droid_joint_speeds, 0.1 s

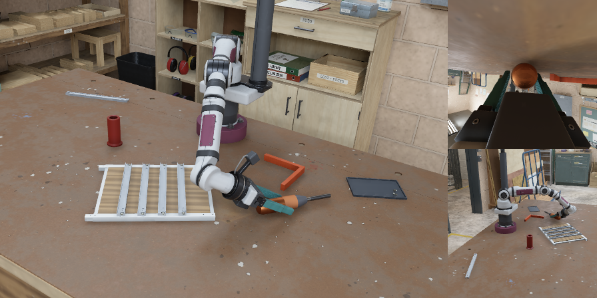R joints -27 81 52 19 106 8, 298 368 19, -70 53 -48, -60 -80 0, 54. Camera 1260 739 690, -77 -44 -46, -52 85 6

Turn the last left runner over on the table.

[0.01, -0.14, 0.08, -0.04, 0.06, 0.01, 0.33]
